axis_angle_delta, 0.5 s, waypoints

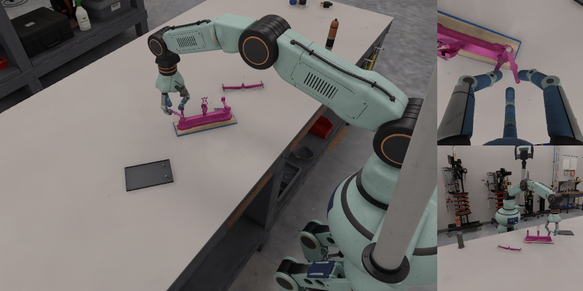R 663 36 86, 0 0 -100, 73 69 0, 32, tips 0 -24 147, 21 12 146, -20 12 146. Base. Camera -14 649 836, 42 -54 -73, -79 -61 -1

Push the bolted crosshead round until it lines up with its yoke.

position: 0.0 -0.1 0.0; gripper: 1.7; index: -0.5 -0.5 -0.2; middle: -0.1 0.0 0.0
base: 0.0 0.0 0.0
